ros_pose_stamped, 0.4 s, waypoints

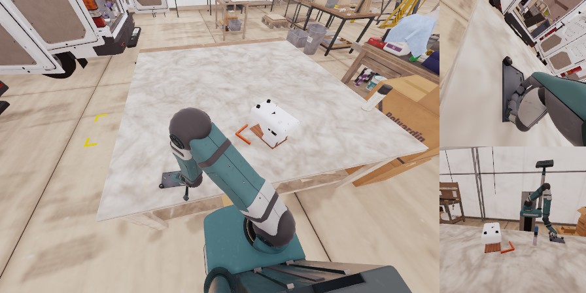R 382 317 -1, 16 -5 -98, 57 82 5, 0, tips 18 40 105, 19 54 107, 7 45 63. Base. Camera 12 160 800, 59 -10 -80, -17 -99 0
pose: {position: {x: 0.3823, y: 0.3172, z: -0.0012}, orientation: {x: 0.298, y: 0.951, z: -0.001, w: 0.087}}
gripper: {position: 0.0000}
thumb: {thumb_x: 0.0176, thumb_y: 0.0403, thumb_z: 0.1051}
index: {index_x: 0.0190, index_y: 0.0539, index_z: 0.1067}
middle: {middle_x: 0.0068, middle_y: 0.0448, middle_z: 0.0631}
base: {forward: 0.0000, left: 0.0000, turn_left: 0.000}

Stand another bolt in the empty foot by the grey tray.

pose: {position: {x: 0.3820, y: 0.3173, z: 0.0057}, orientation: {x: 0.298, y: 0.950, z: -0.004, w: 0.088}}
gripper: {position: 0.0003}
thumb: {thumb_x: 0.0178, thumb_y: 0.0431, thumb_z: 0.1039}
index: {index_x: 0.0190, index_y: 0.0512, index_z: 0.1057}
